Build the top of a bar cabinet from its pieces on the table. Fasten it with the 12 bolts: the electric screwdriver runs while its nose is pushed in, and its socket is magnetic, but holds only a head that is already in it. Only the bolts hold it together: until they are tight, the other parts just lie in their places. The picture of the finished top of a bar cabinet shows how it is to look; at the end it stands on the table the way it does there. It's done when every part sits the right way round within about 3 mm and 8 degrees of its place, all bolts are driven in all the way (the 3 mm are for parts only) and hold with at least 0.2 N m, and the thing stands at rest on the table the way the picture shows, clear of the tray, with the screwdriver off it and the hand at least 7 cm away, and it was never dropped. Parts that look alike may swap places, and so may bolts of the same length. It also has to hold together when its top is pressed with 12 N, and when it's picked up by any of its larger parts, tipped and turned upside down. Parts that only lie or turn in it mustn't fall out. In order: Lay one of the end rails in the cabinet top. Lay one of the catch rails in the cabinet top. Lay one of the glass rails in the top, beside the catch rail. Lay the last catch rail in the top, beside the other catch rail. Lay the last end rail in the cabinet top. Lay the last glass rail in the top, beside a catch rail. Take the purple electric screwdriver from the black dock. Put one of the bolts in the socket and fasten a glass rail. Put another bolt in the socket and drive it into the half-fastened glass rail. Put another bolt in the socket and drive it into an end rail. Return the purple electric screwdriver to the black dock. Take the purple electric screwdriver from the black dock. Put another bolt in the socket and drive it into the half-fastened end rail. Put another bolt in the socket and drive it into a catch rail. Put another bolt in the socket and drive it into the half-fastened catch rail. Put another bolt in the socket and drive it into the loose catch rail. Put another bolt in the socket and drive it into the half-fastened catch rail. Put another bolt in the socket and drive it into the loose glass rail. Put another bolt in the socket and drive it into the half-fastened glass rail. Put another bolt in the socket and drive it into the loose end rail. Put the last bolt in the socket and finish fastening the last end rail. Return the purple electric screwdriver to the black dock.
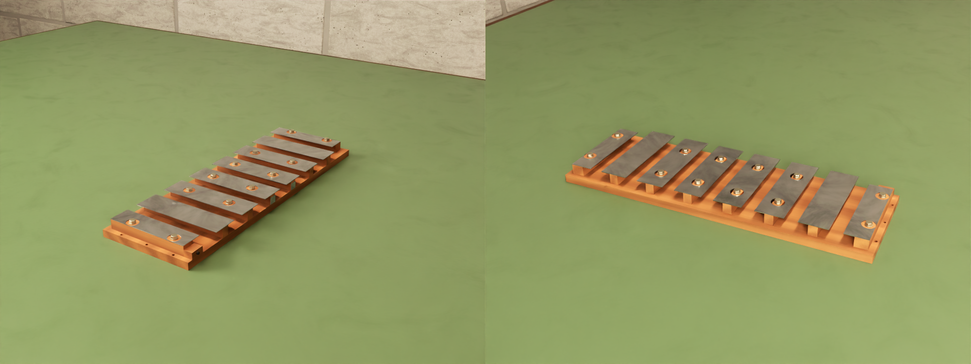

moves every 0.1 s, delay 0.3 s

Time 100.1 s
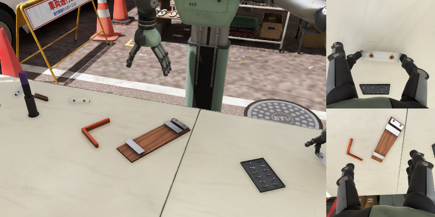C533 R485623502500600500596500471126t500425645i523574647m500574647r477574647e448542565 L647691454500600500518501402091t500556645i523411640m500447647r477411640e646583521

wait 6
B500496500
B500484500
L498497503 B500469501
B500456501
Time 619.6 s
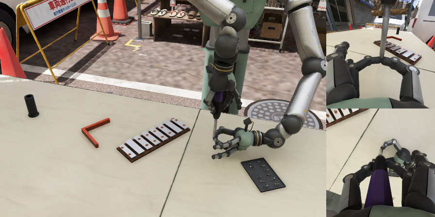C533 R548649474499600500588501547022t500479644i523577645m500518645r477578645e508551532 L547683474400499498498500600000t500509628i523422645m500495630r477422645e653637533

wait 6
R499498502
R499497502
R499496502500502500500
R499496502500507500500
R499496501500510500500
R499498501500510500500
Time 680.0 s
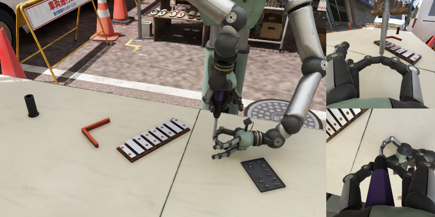C533 R548648474499600502596500528022t500479644i523577645m500518645r477578645e508553532 L547683474400499498498500600000t500509629i523422645m500495630r477422645e653637533

hold
hold
hold
hold
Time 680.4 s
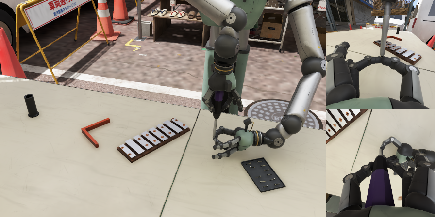C533 R548649474499600502596500527022t500479644i523577645m500518645r477578645e508553532 L547683474400499498498500600000t500509629i523422645m500495630r477422645e653637533

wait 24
R499499502
hold
R499500501
hold
R499498502
R499497503
R499496502
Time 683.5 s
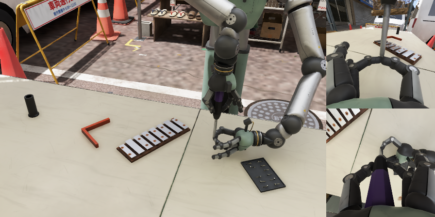C533 R548650474499600502596500527022t500479644i523577645m500518645r477578645e508554531 L547684474400500498498500600000t500509629i523422645m500495630r477422645e653637533

hold
hold
hold
hold
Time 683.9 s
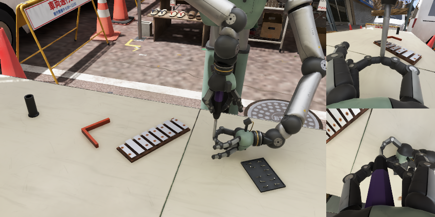C533 R547649474499600502596500527022t500479644i523577645m500518645r477578645e508553532 L547683474400499498498500600000t500509629i523422645m500495630r477422645e653637533

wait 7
R499497502
R499496502500497500500
R499496502500492500500
R500497502500489500500
R500498502500489500500
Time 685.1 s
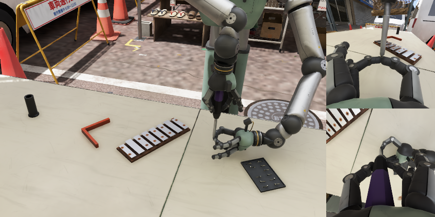C533 R547649474499600502596500529022t500479644i523577645m500518645r477578645e508553532 L547683474400499498498500600000t500509629i523422645m500495630r477422645e653637533

R500498502500492500500
R499498502500496500500
hold
hold
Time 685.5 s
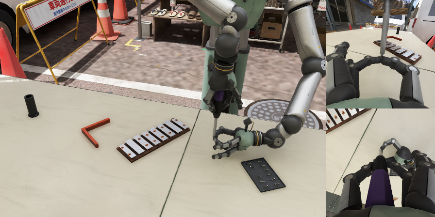C533 R548648474499600502591500542022t500479644i523577645m500518645r477578645e508552532 L547683474400499498498500600000t500509629i523422645m500495630r477422645e653637533

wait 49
R500499502
R500500502
R499501502
R499502502m500465480
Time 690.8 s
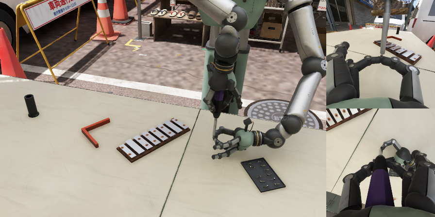C533 R548648474499600502590500544022t500479644i523577645m500518645r477578645e509551532 L547683474400499498498500600000t500509629i523422645m500495630r477422645e653637533

hold
hold
hold
hold
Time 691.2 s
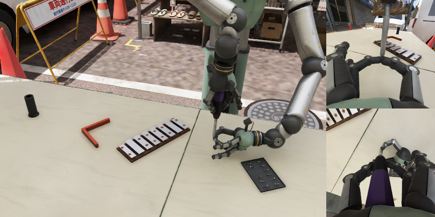C533 R548649474499600502590500544022t500479644i523577645m500518645r477578645e508552532 L547683474400500498498500600000t500509629i523422645m500495630r477422645e653637533

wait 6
Lm500505496
hold
hold
hold
hold
hold
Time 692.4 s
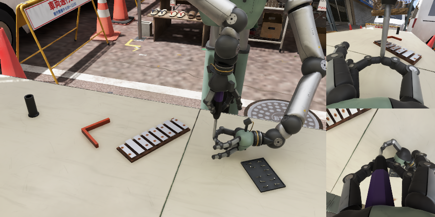C533 R548649474499600502590500544022t500479644i523577645m500518645r477578645e508552532 L547683474400499498498500600000t500509628i523422645m500495630r477422645e653637533

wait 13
R499499502
R499500502
hold
hold
hold
R500497502
hold
hold
hold
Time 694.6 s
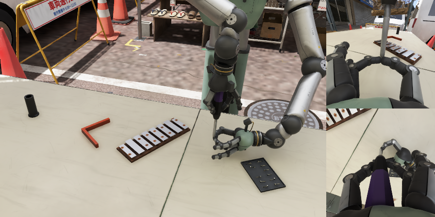C533 R548649474499600502590500544022t500479644i523577645m500518645r477578645e508552532 L547683474400499498498500600000t500509628i523422645m500495630r477422645e653637533

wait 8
R499497501
R499496501500499500500
R500496502500497500500
R500496502500494500500
R500496502500493500500
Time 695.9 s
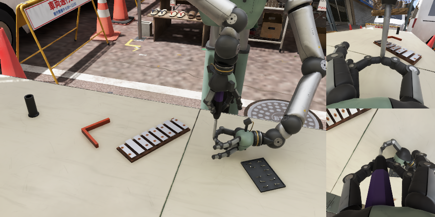C533 R548649474499600502590500544022t500479644i523577645m500518645r477578645e509552532 L547683474400499498498500600000t500509628i523422645m500495630r477422645e653637533

R499497501500493500500
hold
hold
hold
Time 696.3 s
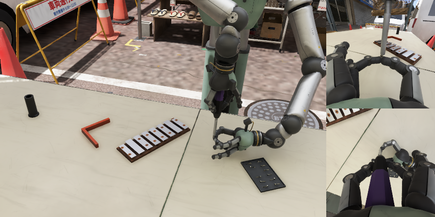C533 R548648474498600502586500552022t500479644i523577645m500518645r477578645e509551532 L547683474400499498498500600000t500509628i523422645m500495630r477422645e653637533

hold
hold
hold
hold
hold
hold
hold
hold
hold
Lm500505497
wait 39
R500499502
R500501502
R501502501
R500502501
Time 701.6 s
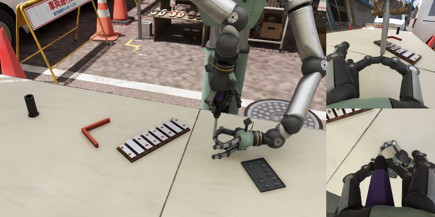C533 R548648474498600502584500554022t500479644i523577645m500518645r477578645e509551532 L547683474400499498498500600000t500509628i523422645m500495630r477422645e653637533

R500501502
hold
hold
hold
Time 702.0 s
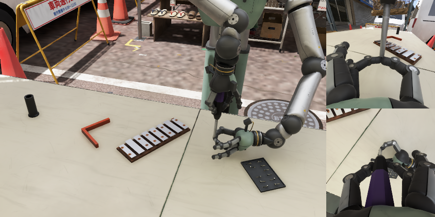C533 R548650474498600502584500554022t500479644i523577645m500518645r477578645e510552532 L547684474400500498498500600000t500509628i523422645m500495630r477422645e653637533

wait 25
R499498502
R499497501
R499497501
hold
R499498502
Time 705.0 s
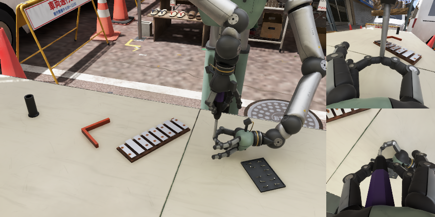C533 R548649474498600502584500554022t500479644i523577645m500518645r477578645e510552532 L547683474400499498498500600000t500509628i523422645m500495630r477422645e653637533

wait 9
R499497502499499500500
R499496502499495500500
R498496502500490500500
R498497502500488500500
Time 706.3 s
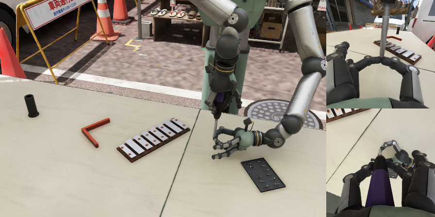C533 R548649474498600502584501554022t500479644i523577645m500518645r477578645e509551532 L547683474400499498498500600000t500509628i523422645m500495630r477422645e653637533

R499498502500489500500
R499498502500493500500
hold
hold
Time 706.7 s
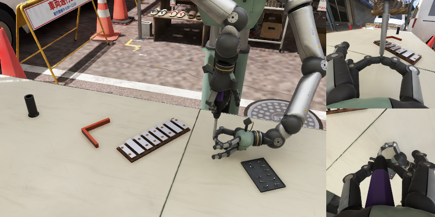C533 R548648474498600501576501565022t500479644i523577645m500518645r477578645e509550532 L547683474400499498498500600000t500509628i523422645m500495630r477422645e653637533

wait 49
R499499502
R499500502e504500500
R499502502
R499502502
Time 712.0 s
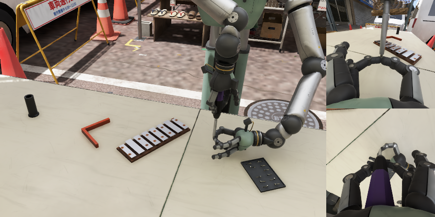C533 R548648474498600501573501568022t500479644i523577645m500518645r477578645e510550532 L547683474400499498498500600000t500509628i523422645m500495630r477422645e653637533

hold
Rt500523490
hold
hold
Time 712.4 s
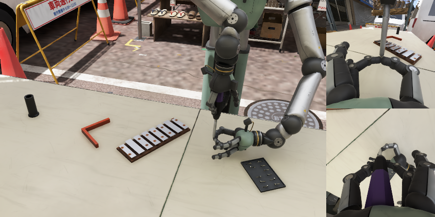C533 R548650474498600501573501568022t500479644i523577645m500518645r477578645e510550532 L547684474400500498498500600000t500509628i523422645m500495630r477422645e653638533

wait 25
R500498502
R500496501
hold
hold
hold
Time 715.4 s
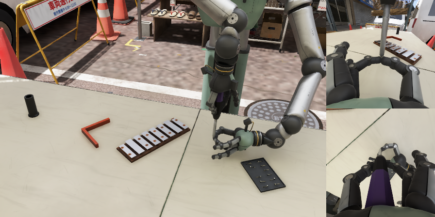C533 R548649474498600501573501568022t500479644i523577645m500518645r477578645e510550532 L547683474400499498498500600000t500509628i523422645m500495630r477422645e653638533

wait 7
R500498502
R500496502500498500500
R500496502500492500500
R499496502500483499500
